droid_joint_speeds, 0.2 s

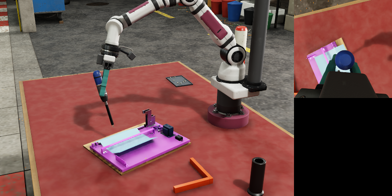R joints 9 34 82 -1 57 -19, 523 -35 953, 29 14 -95, -20 -96 -20, 30. Camera 795 1218 1456, -31 -87 -38, -94 34 -2

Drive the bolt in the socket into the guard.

[-0.47, 0.11, -0.14, -0.12, -0.44, -0.32, 1.00]
